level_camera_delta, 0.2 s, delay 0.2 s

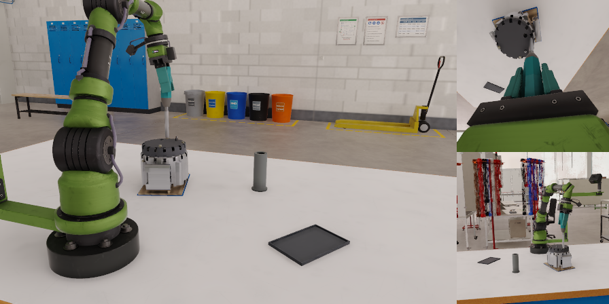R -185 92 1084, 20 98 -3, 4 2 100, 36. Camera 383, 0 26 97, 100 -1 0

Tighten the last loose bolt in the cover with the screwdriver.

R500504501500500500464
